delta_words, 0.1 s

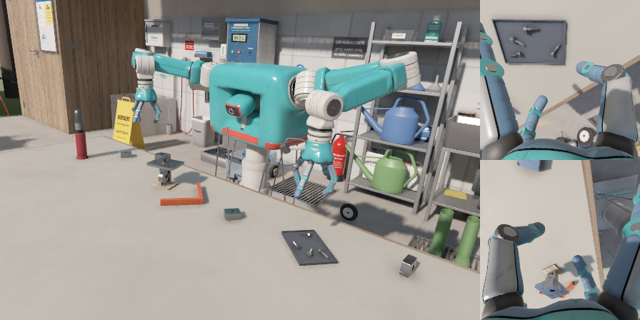R -359 290 1345, 1 100 0, 98 -1 -21, 54, tips 0 -33 123, 96 0 109, 0 34 123, -96 0 108. L 208 330 816, 0 100 0, -83 -1 56, 56, tips 0 35 124, 95 0 110, 0 -34 123, -96 0 108. Base. Camera 470, 2 31 95, 100 -6 0

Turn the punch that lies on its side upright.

R right 0 close 1i500500500m500500500r501500501 L right 41 down 10 near 28 ccw 17 open 1t500500500i502500499m500499500r500500500 B500500500
